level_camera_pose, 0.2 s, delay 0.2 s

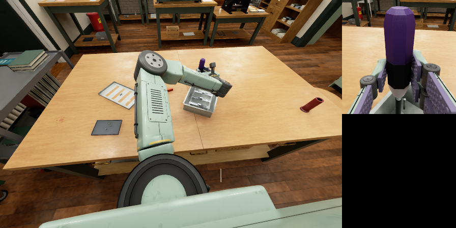R 193 428 661, -22 21 95, 97 0 23, 30. Base. Head -8 54. Camera 1334, 0 81 59, 100 0 0
R548607415478521595597500523030 B500500500 E500500

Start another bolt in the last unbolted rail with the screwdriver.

R548608416478521595597500523000
